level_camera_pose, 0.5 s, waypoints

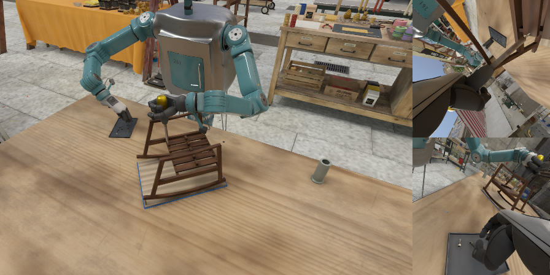R -368 647 877, 15 98 10, 79 -5 -62, 1, tips 18 35 106, 18 59 108, 6 44 74. L -187 414 604, -85 8 -51, 51 -4 -86, 0, tips 36 -63 103, 20 -35 70, 5 -35 69. Base. Camera 678, 1 65 76, 100 -1 0
R408662469515598510579495438001t500500500i500500500m500500500 L453604401415508449551496414000t500500500i500500500m500500500 B500500500

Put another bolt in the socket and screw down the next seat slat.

L453605401415508449551496414000t499498499i502489485m500488488
